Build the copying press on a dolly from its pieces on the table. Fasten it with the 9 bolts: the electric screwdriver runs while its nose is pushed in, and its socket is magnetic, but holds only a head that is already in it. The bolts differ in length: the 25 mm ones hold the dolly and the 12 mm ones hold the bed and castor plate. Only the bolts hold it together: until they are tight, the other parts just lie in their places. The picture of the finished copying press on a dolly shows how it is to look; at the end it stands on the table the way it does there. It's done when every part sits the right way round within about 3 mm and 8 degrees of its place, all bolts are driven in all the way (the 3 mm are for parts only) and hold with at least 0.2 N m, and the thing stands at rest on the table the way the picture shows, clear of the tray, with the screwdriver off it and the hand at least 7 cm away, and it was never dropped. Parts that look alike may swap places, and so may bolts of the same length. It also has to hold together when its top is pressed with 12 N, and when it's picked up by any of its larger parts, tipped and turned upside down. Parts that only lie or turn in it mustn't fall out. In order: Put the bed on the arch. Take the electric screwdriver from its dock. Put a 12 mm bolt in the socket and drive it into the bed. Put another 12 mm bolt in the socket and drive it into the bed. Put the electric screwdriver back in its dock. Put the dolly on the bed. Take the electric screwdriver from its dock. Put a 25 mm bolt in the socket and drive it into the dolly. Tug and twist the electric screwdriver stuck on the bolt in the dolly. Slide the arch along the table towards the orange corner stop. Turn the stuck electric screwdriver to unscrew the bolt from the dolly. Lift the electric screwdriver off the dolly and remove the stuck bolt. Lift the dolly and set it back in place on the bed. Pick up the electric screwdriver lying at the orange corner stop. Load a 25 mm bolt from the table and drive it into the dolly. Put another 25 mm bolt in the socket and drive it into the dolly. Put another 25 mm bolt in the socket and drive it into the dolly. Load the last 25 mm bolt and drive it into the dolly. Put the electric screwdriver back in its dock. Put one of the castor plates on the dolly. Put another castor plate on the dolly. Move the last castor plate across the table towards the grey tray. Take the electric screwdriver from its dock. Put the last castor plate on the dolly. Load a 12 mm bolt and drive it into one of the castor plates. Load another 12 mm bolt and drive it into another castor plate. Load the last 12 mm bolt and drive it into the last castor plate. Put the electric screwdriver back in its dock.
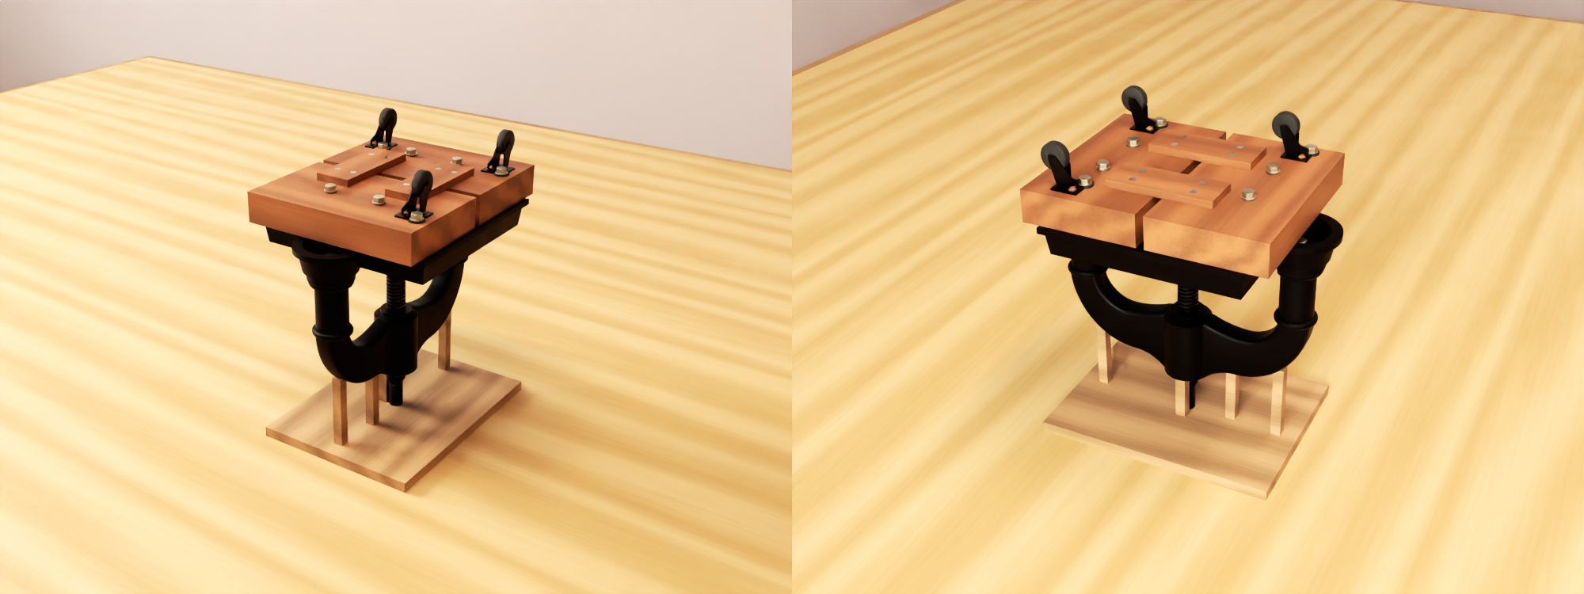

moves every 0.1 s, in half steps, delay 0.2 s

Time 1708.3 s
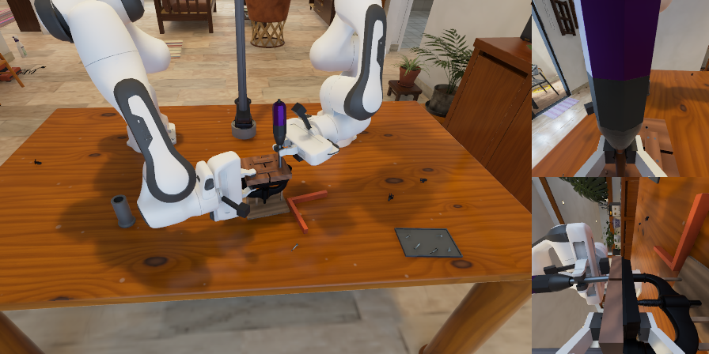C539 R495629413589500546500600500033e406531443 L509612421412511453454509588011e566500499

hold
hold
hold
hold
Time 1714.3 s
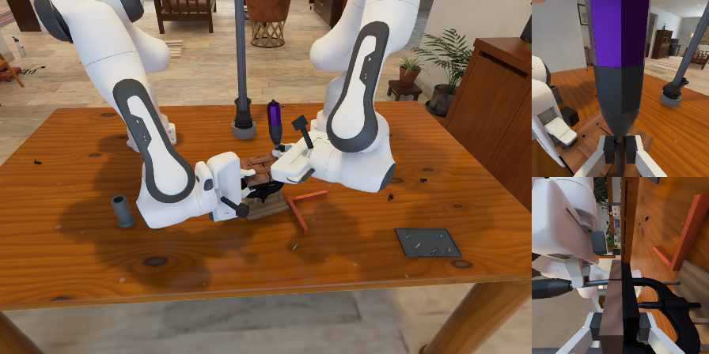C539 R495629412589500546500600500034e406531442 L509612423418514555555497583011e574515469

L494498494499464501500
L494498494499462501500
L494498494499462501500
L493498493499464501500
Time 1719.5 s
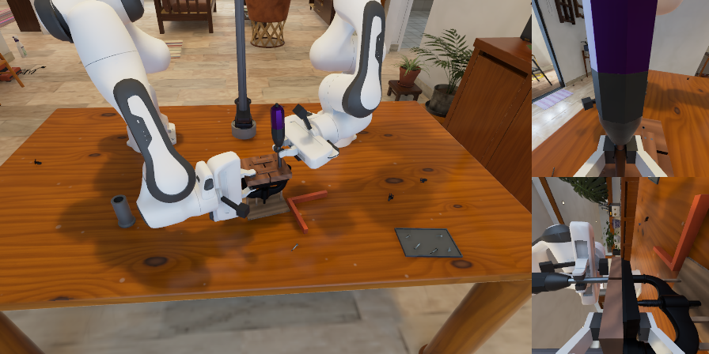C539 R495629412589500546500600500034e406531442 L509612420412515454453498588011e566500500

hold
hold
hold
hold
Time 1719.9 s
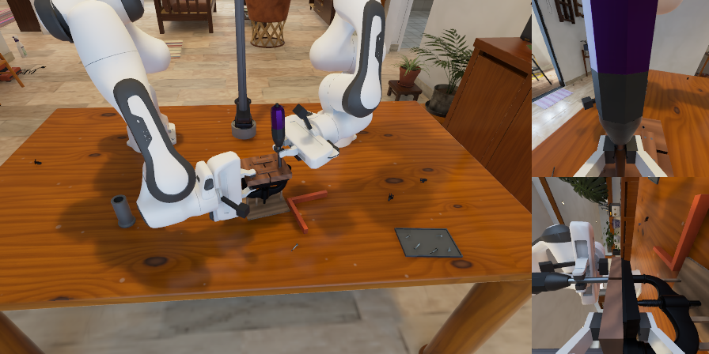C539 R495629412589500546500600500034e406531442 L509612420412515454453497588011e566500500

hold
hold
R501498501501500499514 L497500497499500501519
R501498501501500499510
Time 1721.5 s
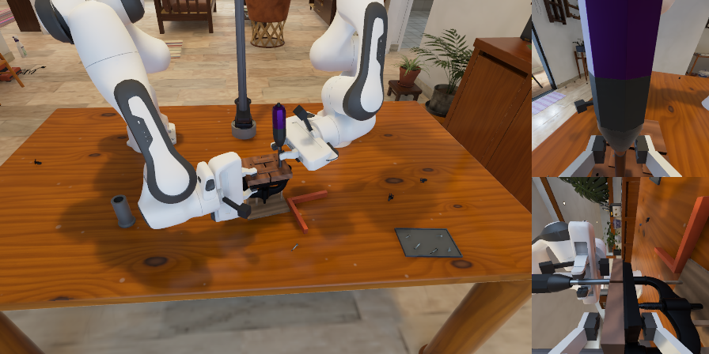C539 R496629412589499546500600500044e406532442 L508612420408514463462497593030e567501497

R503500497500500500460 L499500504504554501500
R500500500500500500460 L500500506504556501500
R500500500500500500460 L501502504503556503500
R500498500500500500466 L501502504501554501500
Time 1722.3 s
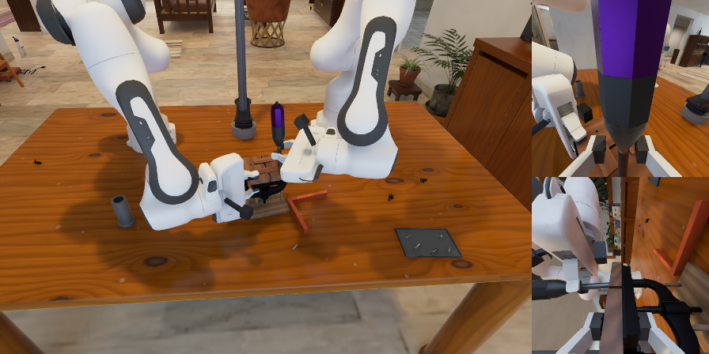C539 R497629411589500546500600500034e406532442 L508611422409512540539493592030e574511475

L500500503503552503500
L499500504504554501500
L501500504504554501500
L501500504504544501500
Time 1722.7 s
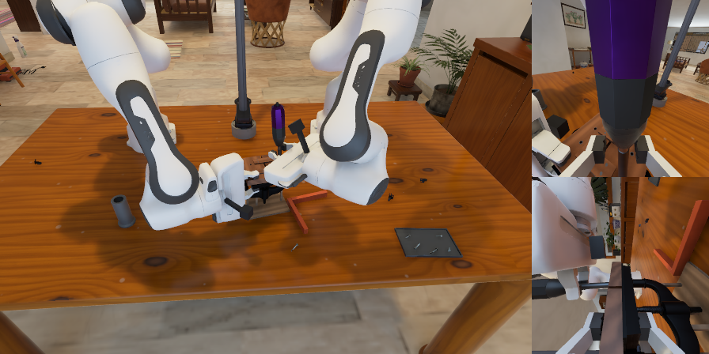C539 R497629411589500546500600500034e406532442 L509611423432510572572491569030e573520463

L501500501504532501500
L499500501501520501500
L499500501500508500470
hold
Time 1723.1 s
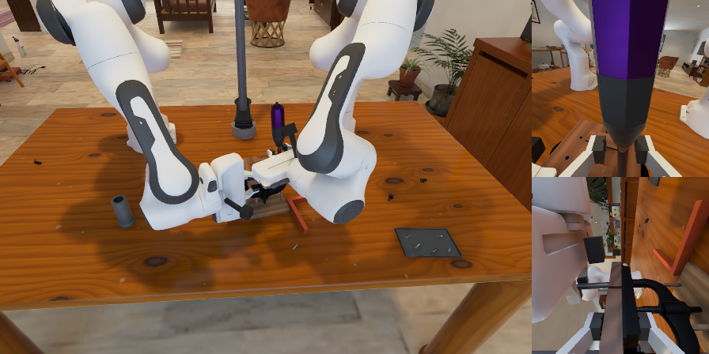C539 R497629411589500546500600500034e407532442 L509612423456507589589490545030e570529455

hold
hold
hold
L496502499500494500500
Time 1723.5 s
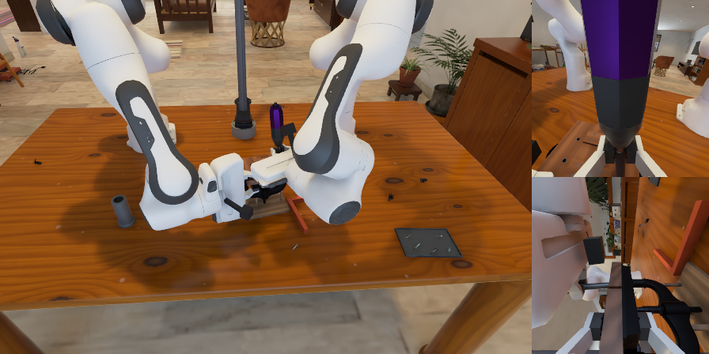C539 R497629411589500546500600500034e406533442 L509611423457508590589489544010e570530454

L496502499499486501500
L497502497500476503500
L496502496500470500500
L496502496500466500500
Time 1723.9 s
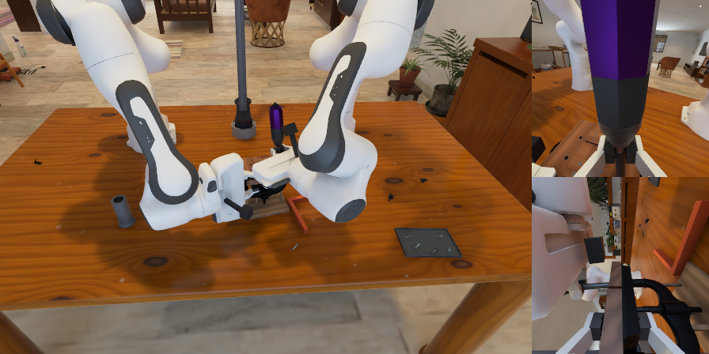C539 R497629411589500546500600500034e406532442 L509611423448507585584490553010e571527456

L494502497499466501500
L496502496499464501500
L496502496499462501500
L496502496499462501500
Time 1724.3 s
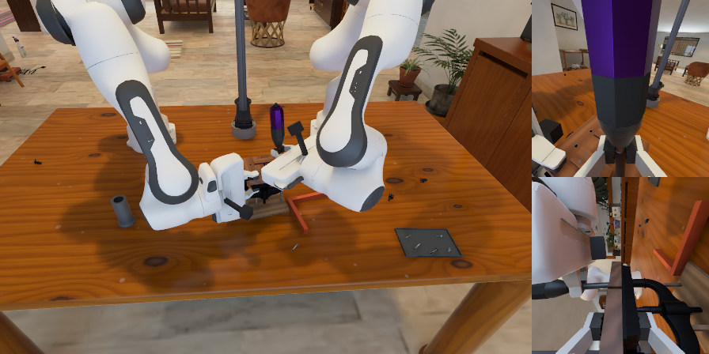C539 R497629411589500546500600500034e406532442 L509611422429507570569489571010e574521462

L497502497500462500500
L497500497500464500500
L500500497500464500500
L499500496500464500500
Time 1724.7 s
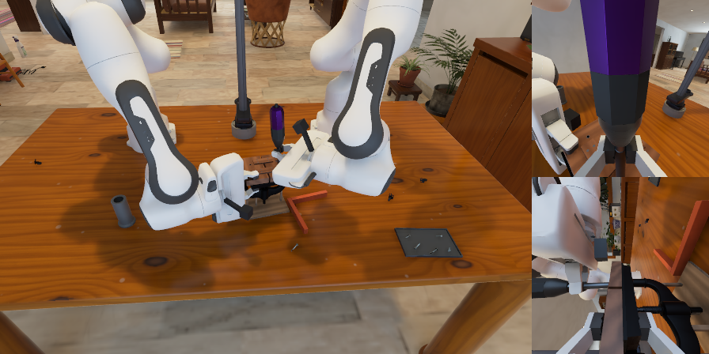C539 R497629411589500546500600500033e406532442 L509611422412507548547489588011e575515469

L497500497499462501500
L499500499500466500500
L499500499500464500500
L499500499500464500500
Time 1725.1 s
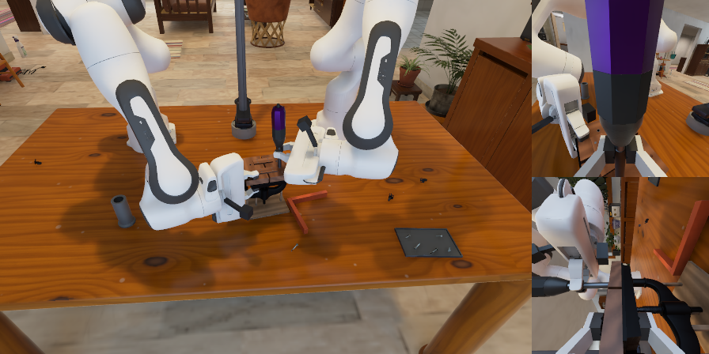C539 R497629411589500546500600500034e406532442 L508611421404507526526490596010e574511475

L500500497500464500500
L501500499503466500500
L501500499503464500500
L501500499501466501500
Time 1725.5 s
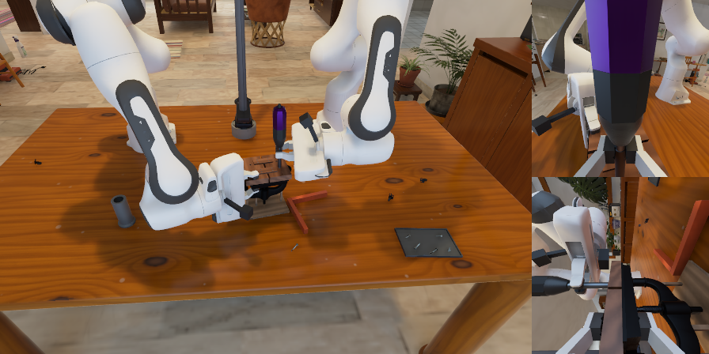C539 R497629411589500546500600500034e406532442 L509611420400507499498490600011e573507482

L500500500500466500500
L500500500503464500500
L500500500503464500500
L499500499501470501500
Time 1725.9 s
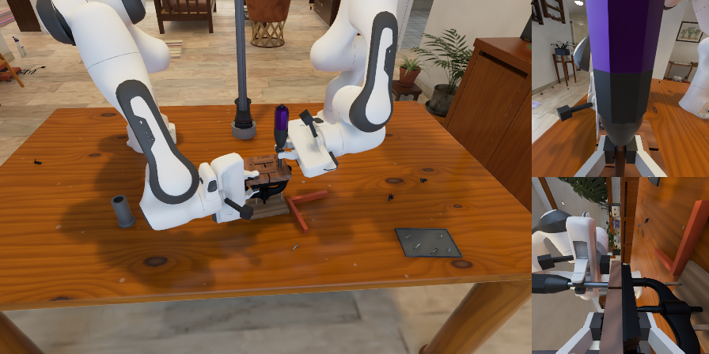C539 R497629411589500546500600500033e407532442 L509611419404507473473490596010e570503489

L500500500500478500500
L499500501501488501500
hold
L499500501501500501500
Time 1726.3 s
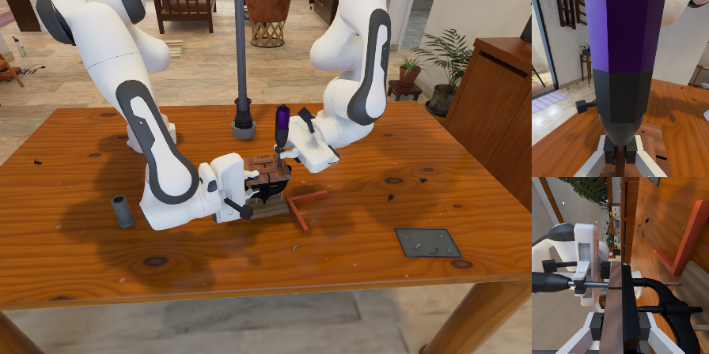C539 R497629411589500546500600500034e406532442 L510612419411507454454490588010e567501495

hold
hold
hold
hold
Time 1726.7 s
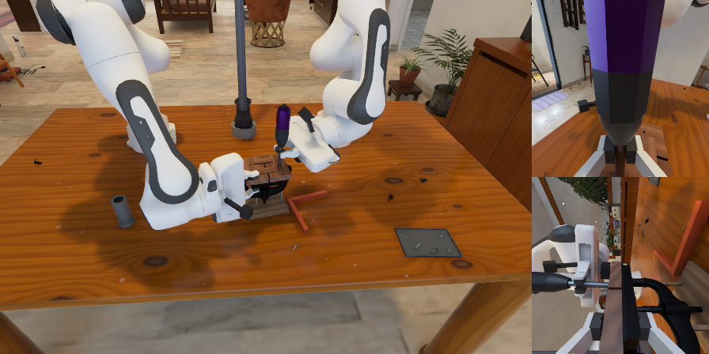C539 R497629411589500546500600500034e407532442 L510612419412507454453490588010e567501495

hold
hold
hold
R501498499
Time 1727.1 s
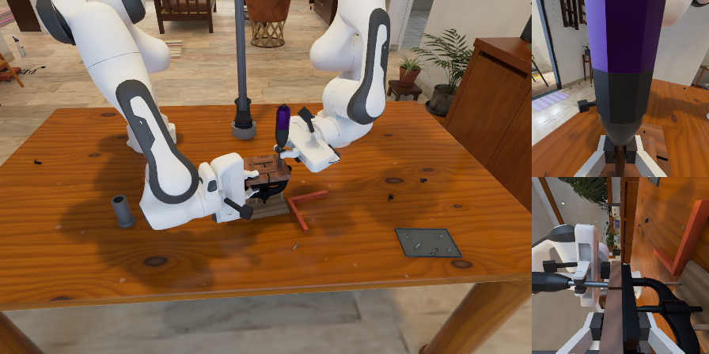C539 R497629411589500546500600500034e406532442 L510612419412507453453490588010e567501495

hold
hold
hold
hold
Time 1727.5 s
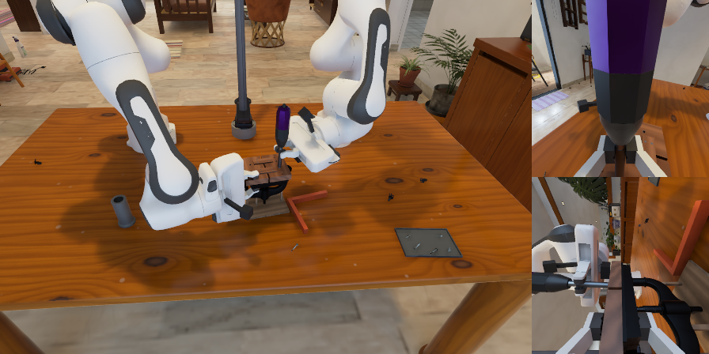C539 R497629411589500546500600500034e406532442 L510612419412508453453490588010e567501496

hold
hold
hold
hold
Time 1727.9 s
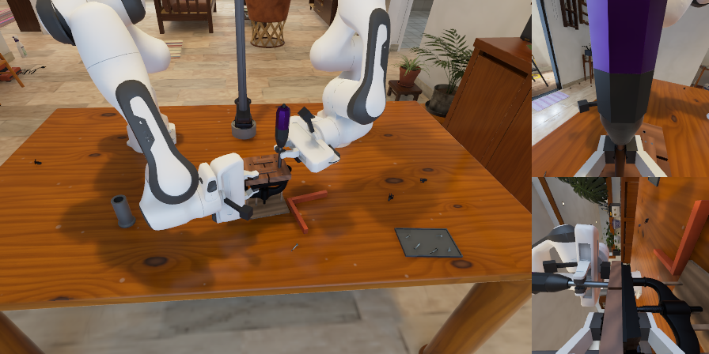C539 R497629411589500546500600500034e406532442 L510612419412508454453490588010e567501496

hold
hold
hold
hold
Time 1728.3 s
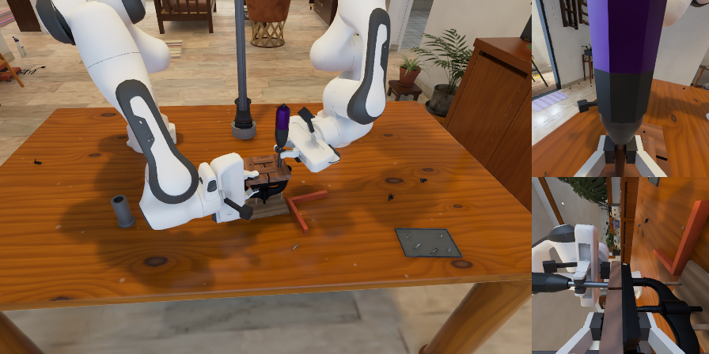C539 R497629411589500546500600500034e406532442 L510612419411508454454490588010e567501496

hold
hold
hold
hold
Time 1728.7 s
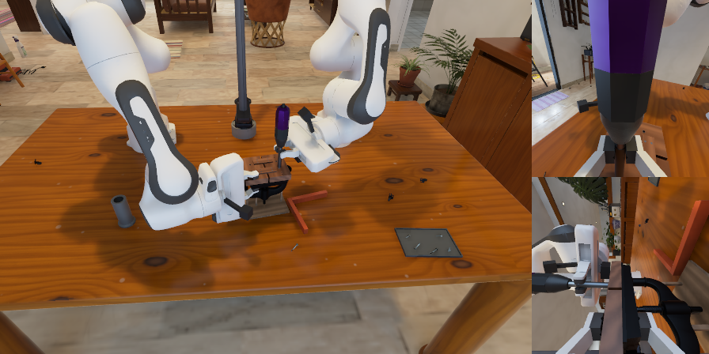C539 R497629411589500546500600500034e406532442 L510612419412508454453490588010e567501496

hold
hold
hold
hold
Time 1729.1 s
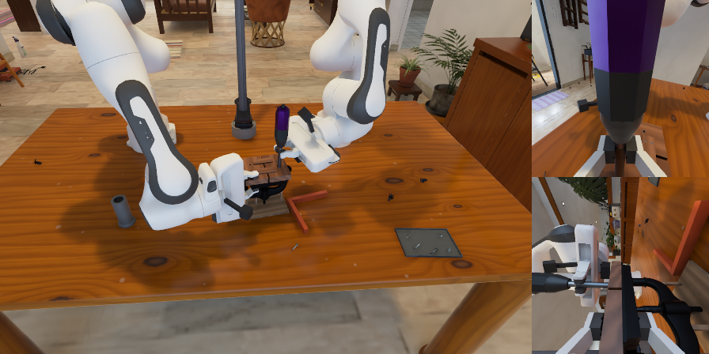C539 R497629411589500546500600500034e406532442 L510612419412508453453490588010e567501496

hold
hold
hold
hold
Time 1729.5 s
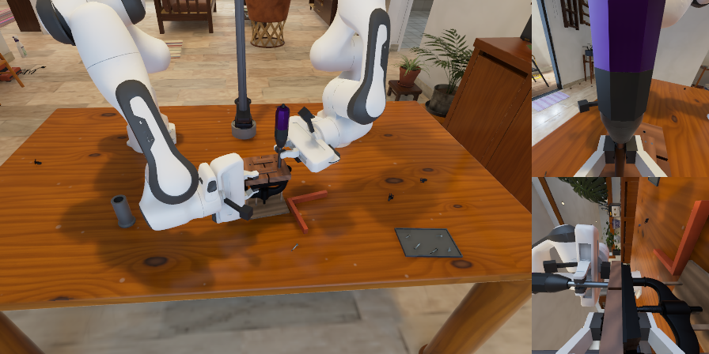C539 R497629411589500546500600500034e406532442 L510612419412508454453491588010e567501496

hold
hold
hold
hold
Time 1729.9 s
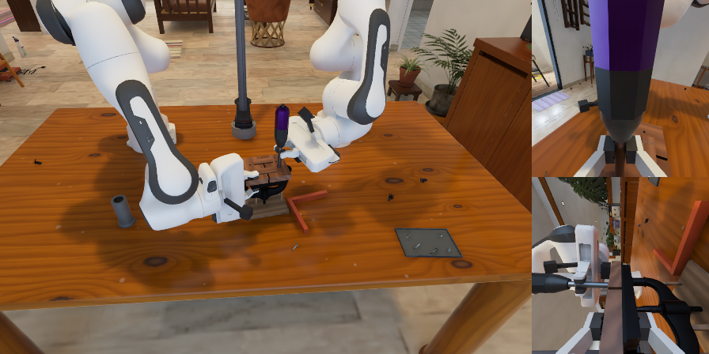C539 R497629411589500546500600500034e406532442 L510612419412508454453491588010e567501496

hold
hold
hold
hold
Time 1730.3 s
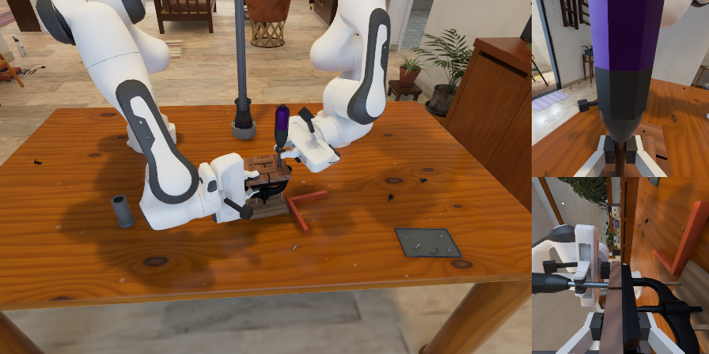C539 R497629411589500546500600500034e406532442 L510612419412508453453491588010e567501496

hold
hold
hold
hold
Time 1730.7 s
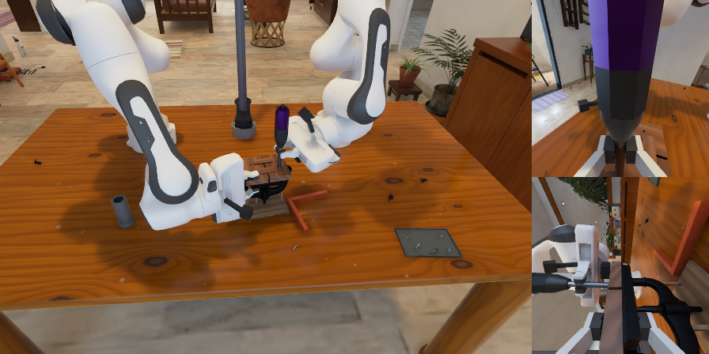C539 R497629411589500546500600500034e406532442 L510612419412508453453490588010e567501496

L496500501501502501519
hold
hold
hold
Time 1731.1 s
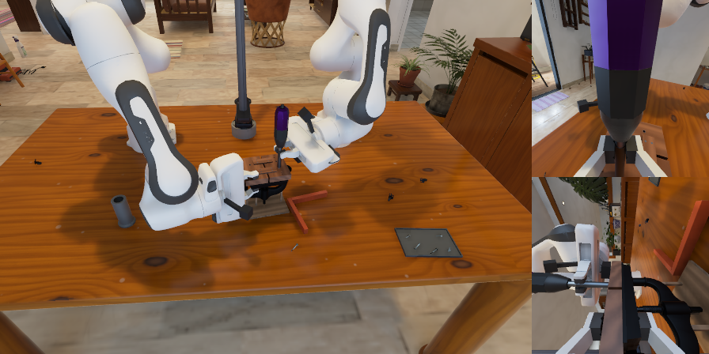C539 R497629411589500546500600500034e406532442 L510612419412508454453490588010e567501495

hold
hold
L500498500500502500500
L500498500500512500500
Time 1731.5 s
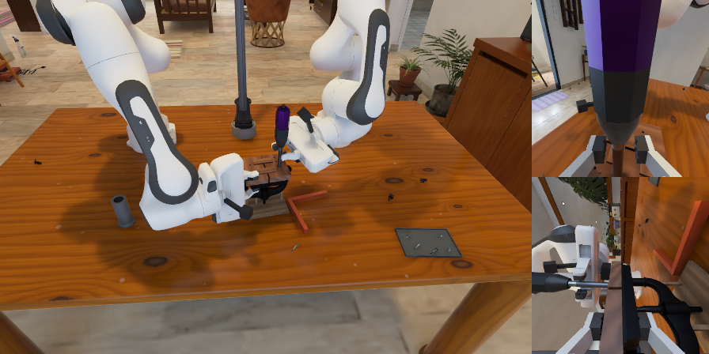C539 R497629411589500546500600500033e406532442 L509612419412507454453490588029e567501495

L500498500500522503500
L500500503499536504500
L499500504497548503500
L500500503497554503500
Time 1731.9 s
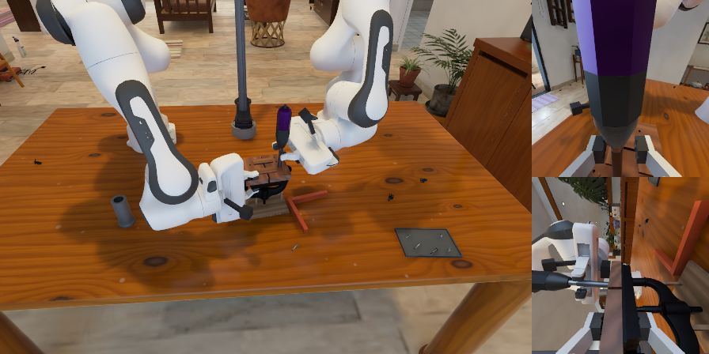C539 R497629411589500546500600500034e406532442 L509611420407506465464489593029e568502493

L500500503499554504500
L501500501499554504500
L501500501497554503500
L503500503499554501500
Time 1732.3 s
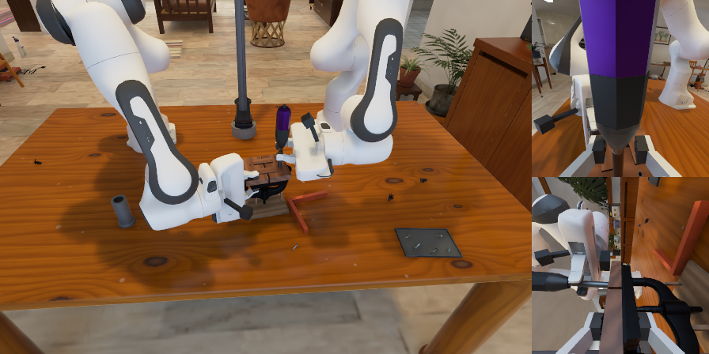C539 R497629411589500546500600500034e406532442 L509611420400503508508491599029e574508479

L501500504500554503500
L501500504499554504500
L501500504499554504500
L500500503499552504500
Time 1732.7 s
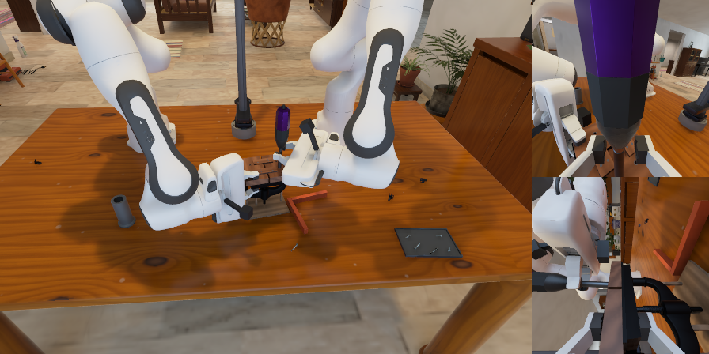C539 R497629411589500546500600500033e406532442 L509611421411501546546492588029e576516467

L500500503500552503500
L501500504500554503500
L503500503500552503500
L501500501500542503500
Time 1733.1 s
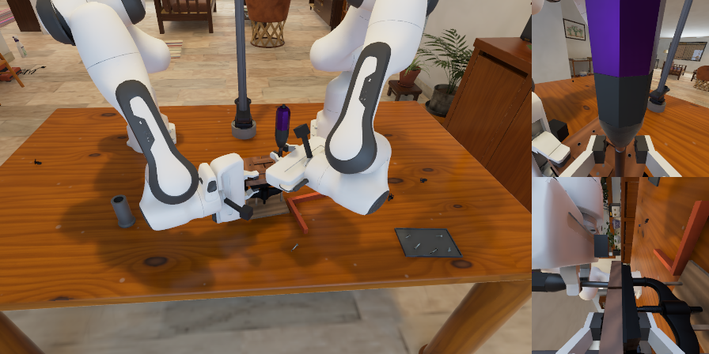C539 R497629411589500546500600500033e406532442 L510611422432501573573493568029e575524460

L500500500500532503500
hold
L499500501501506501470
L500498500
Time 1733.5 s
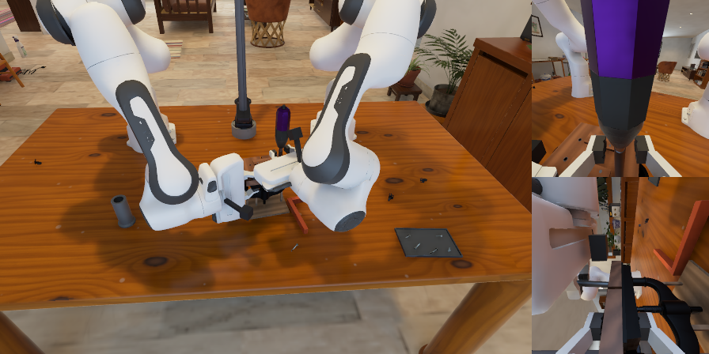C539 R497629411589500546500600501033e406532442 L510611422455500589589494545029e571533452

hold
hold
L501498499500498500500
L501498499499492499500
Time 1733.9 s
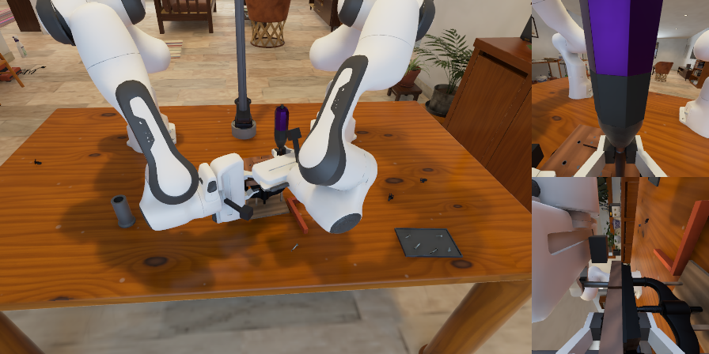C539 R497629411589500546500600500034e406533442 L510611422456499590590495543011e571534451

L500498497499484499500
L500498497500474500500
L500498497500468500500
L499498499499466499500
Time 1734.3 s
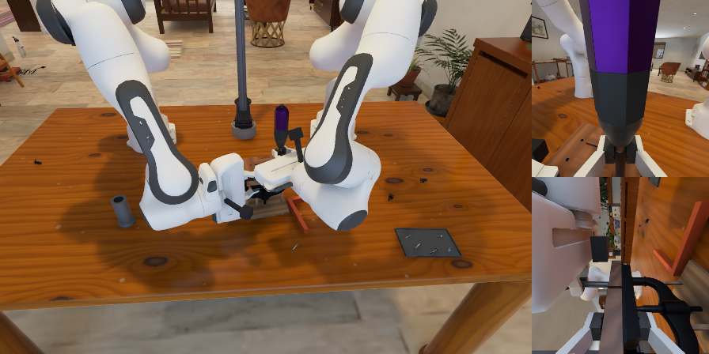C539 R497629411589500546500600500034e406533442 L510611422446499584584495554011e573531454

L500498497500464497500
L499498499500464497500
L499498499500466500500
L499498499500464500500
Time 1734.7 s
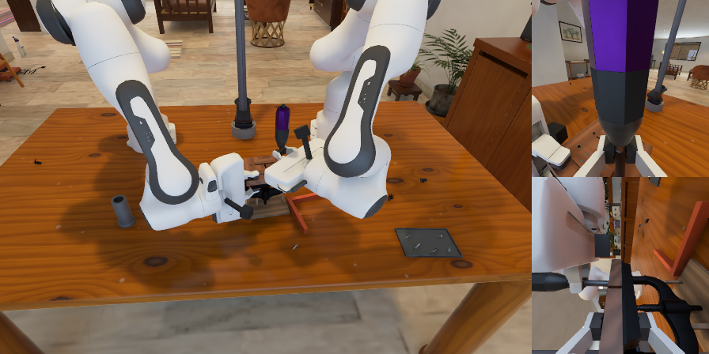C539 R497629411589500546500600500034e406532442 L510611421428499570570495572011e575525458

L499498499500464497500
L500498497500464497500
L501498499500464497500
L501498499500462497500
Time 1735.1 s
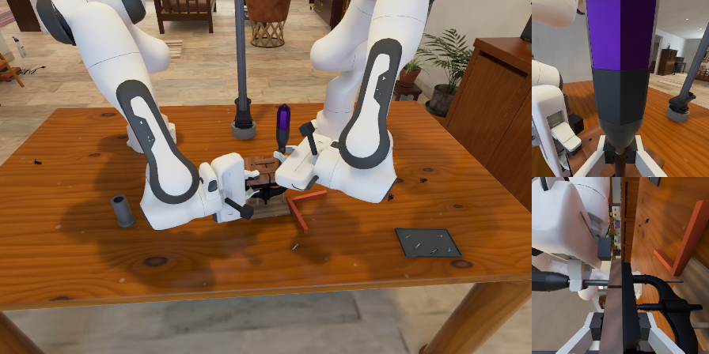C539 R497629411589500546500600500034e407532442 L509611421413498549549495587011e577519464

L501498499500464497500
L503498500501464499500
L503498500501466499500
L501498501501466499500
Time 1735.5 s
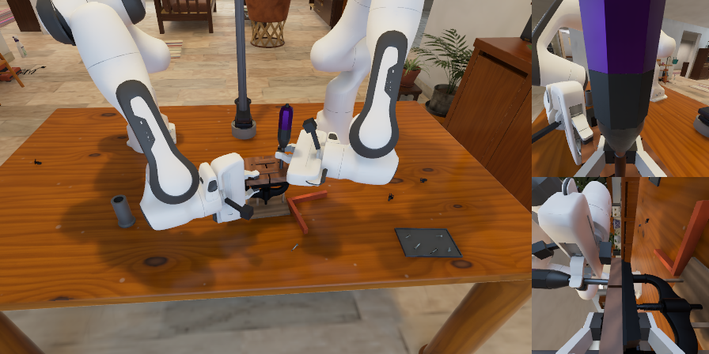C539 R497629411589500547500600500034e407532442 L509611420403499523523495597010e576513472

L503498500501464499500
L503500500501464496500
L503500503501466496500
L503500503501466499500
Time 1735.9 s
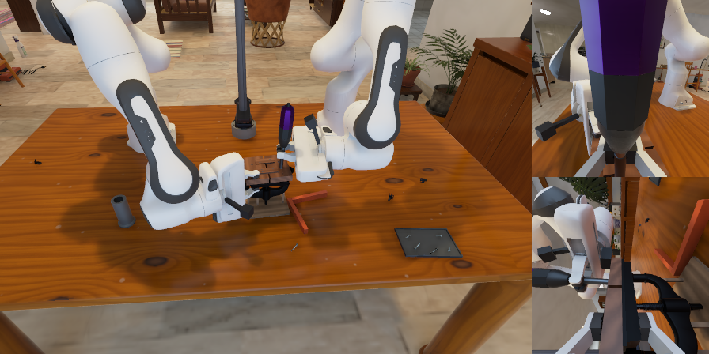C539 R497629411588500547500600500034e407532442 L509611419400498497497495600010e575509478

L506500503503464500500
L504500501503462497500
L503500503503464497500
L504502504501472499500
